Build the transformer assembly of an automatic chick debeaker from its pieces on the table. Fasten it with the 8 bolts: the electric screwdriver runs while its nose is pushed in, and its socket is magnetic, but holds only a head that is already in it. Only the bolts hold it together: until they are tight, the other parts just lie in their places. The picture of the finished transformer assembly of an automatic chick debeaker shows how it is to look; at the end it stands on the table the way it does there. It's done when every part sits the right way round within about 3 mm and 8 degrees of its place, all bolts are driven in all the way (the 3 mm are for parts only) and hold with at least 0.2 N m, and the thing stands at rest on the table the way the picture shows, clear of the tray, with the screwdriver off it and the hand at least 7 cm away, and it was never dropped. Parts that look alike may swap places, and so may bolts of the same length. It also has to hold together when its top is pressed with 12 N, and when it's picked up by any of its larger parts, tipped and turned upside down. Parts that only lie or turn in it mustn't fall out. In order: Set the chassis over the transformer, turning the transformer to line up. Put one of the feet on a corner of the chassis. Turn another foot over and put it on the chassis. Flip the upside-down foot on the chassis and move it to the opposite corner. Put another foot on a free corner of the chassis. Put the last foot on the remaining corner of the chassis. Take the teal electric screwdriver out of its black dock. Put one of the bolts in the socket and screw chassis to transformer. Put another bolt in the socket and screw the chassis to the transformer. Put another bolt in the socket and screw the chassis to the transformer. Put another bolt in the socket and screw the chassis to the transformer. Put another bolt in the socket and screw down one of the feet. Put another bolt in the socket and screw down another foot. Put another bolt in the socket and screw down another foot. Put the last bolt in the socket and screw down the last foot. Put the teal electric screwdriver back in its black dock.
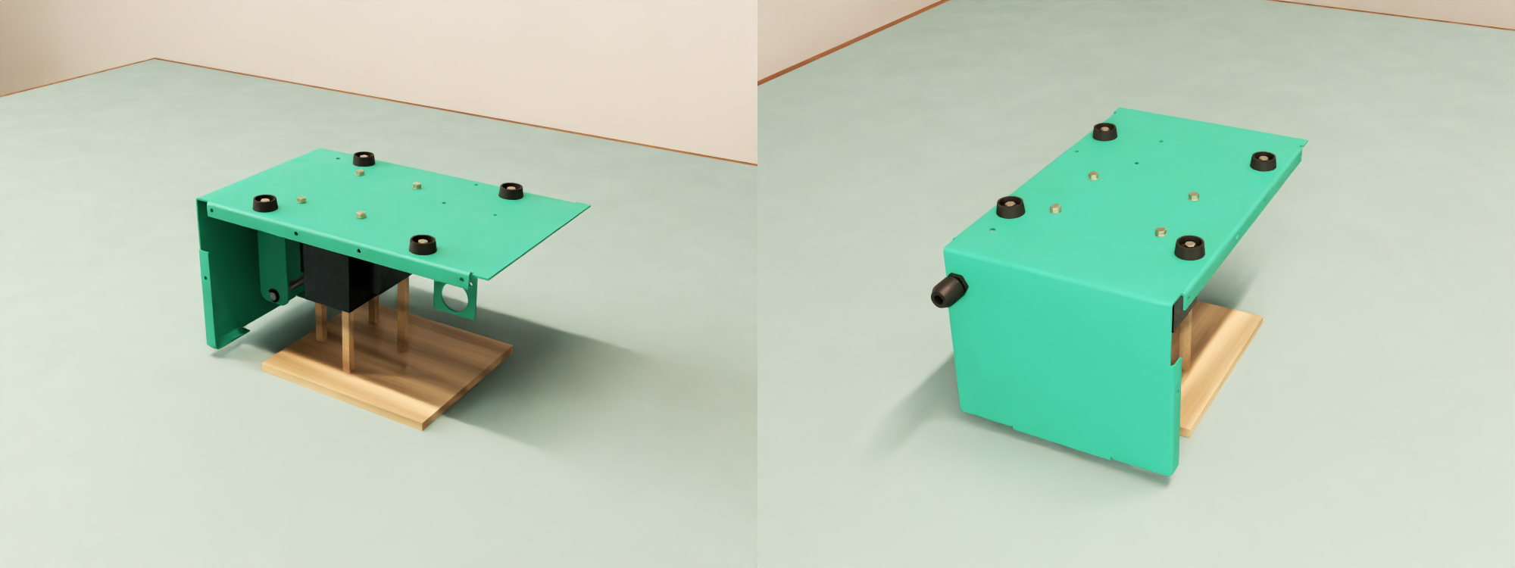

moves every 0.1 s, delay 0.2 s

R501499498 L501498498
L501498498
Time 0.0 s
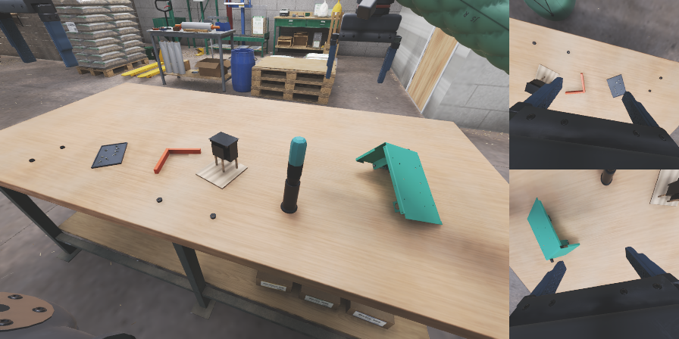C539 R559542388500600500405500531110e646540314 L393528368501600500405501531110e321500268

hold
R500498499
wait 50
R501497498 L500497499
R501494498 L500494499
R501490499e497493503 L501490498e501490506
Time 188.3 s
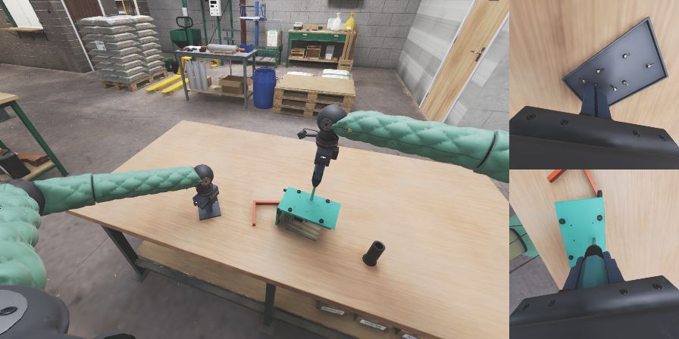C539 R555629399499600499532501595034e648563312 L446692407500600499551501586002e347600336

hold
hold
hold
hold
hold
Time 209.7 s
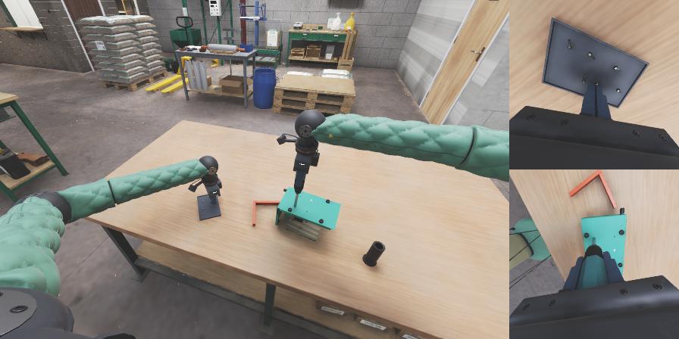C539 R537628389500600500532500595034e641560318 L448692421500600499456501590002e356613338

hold
R500501498 L500499499
R500502498
hold
hold
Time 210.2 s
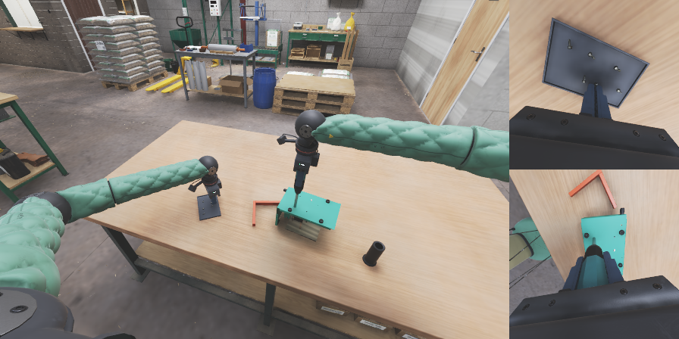C539 R537629389500600500532500595034e641561318 L448692421501600499456501590002e356613338

hold
hold
R501502498
hold
hold
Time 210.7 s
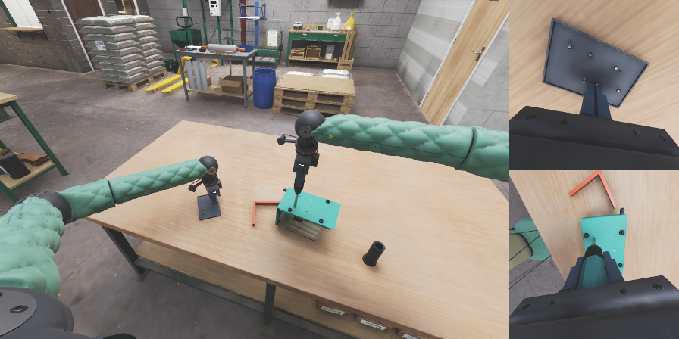C539 R537629389500600500532500595034e641561318 L448692421501600499456501590002e356613338

hold
R500502498
hold
hold
hold
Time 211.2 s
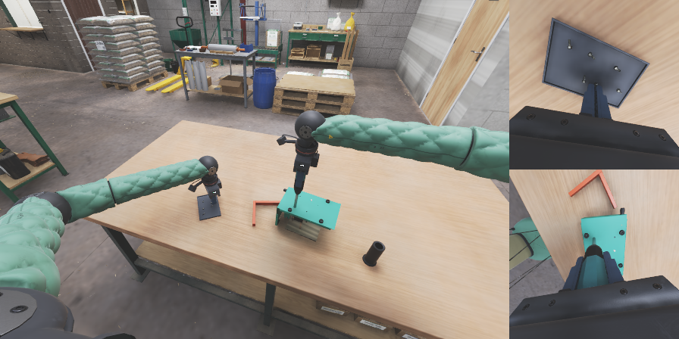C539 R537629389500600500532500595034e641561318 L448692421501600499456501590002e356613338

hold
hold
hold
hold
hold
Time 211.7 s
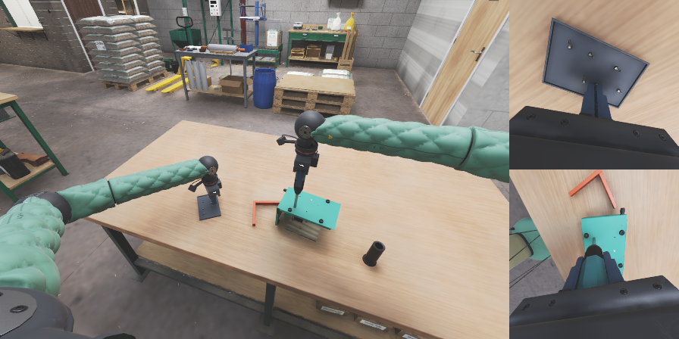C539 R537629389500600500532500595034e641561318 L448692421501600499456501590002e356613338

hold
hold
hold
hold
hold
hold
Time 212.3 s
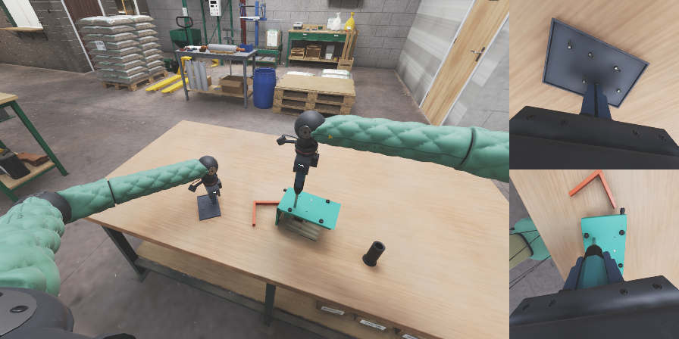C539 R537629389500600500532500595034e641561318 L448692421501600499456501590002e356613338

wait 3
R501501498 L500498499
R501500498 L500495499
R501498498 L502490498501501500500
R501494498 L508484496504506499500
R500489498 L515480494508513499500
R498483498 L525479490513522499500
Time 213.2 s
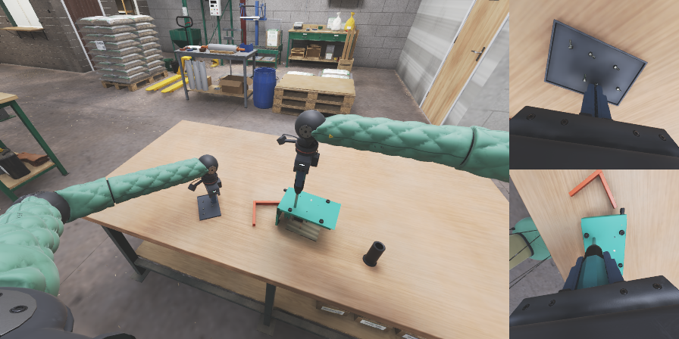C539 R537628389500600500532500595034e642560317 L449689420501600501459499591002e355611337

R495476500 L534480486518530499500
R490478505 L539483484521535500500
R484482510 L542485483523536503500
R480486513 L543485484524536506500
R479488514 L544484483525536508500e509504507
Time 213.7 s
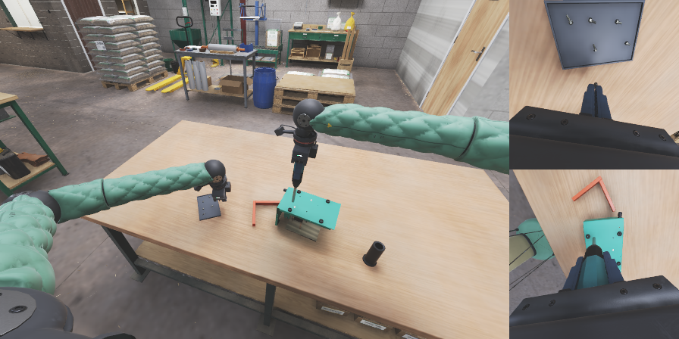C539 R532620391499600500532501595034e638557320 L467680415509595531512468594002e352610336

R485491510501499500500 L542483482526533510500
R491493506 L543482480527532513500
R496495501 L544481480528530516500
L544481482529528518500
L543482482530526520500
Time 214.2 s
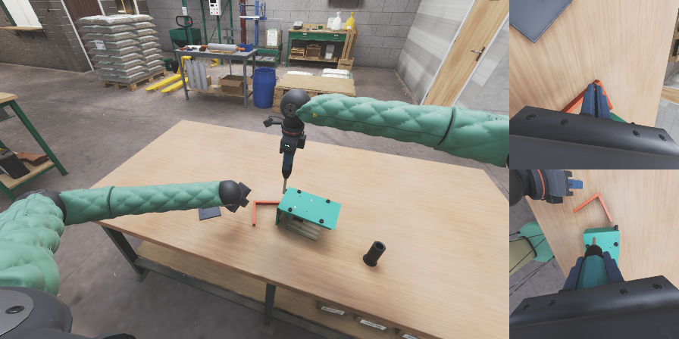C539 R525616396499600500531500595034e631555325 L490671405520575564568443546002e358612340

L542482482531523521500
L541482481531520523500e533510519
L541481481530518524500
L539482485528514523500
L537484489525511521500
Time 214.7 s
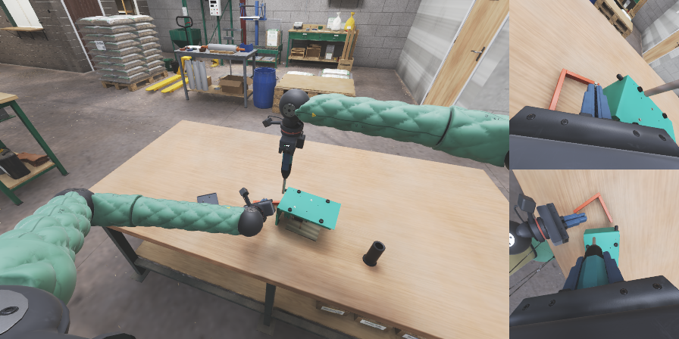C539 R525617396499600500532500595034e630555325 L512662396527542587594471484002e373618348

L528489497518507514500
L517493504511504508500
L508496506
L504497506501501501500
hold
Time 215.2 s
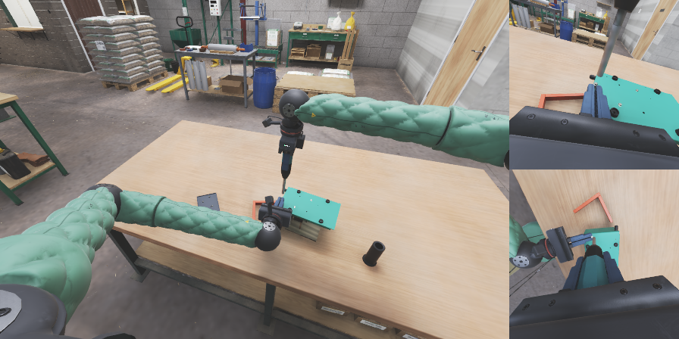C539 R524617396499600500532500595034e630555325 L524657396531523592595500469002e384620354

L501499500
hold
hold
hold
hold
